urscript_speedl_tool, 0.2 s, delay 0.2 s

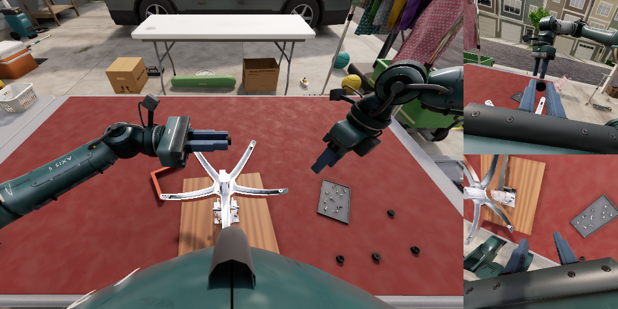R 217 359 303, -26 97 -1, 81 23 54, 46. L -20 290 310, 100 -1 -1, -1 0 -100, 18. Base. Head 0 47. Camera 615, 0 73 68, 100 0 0

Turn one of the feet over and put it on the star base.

speedl(in_tool([0.079, -0.152, 0.029, 1.17, 0.50, 0.51]), a=5) # right
rq_move(188) # right
speedl(in_tool([0.000, 0.000, 0.000, 0.00, 0.00, 0.00]), a=5) # left
rq_move(223) # left
set_base([0.000, 0.000, 0.00])
set_head([0.00, 0.00])
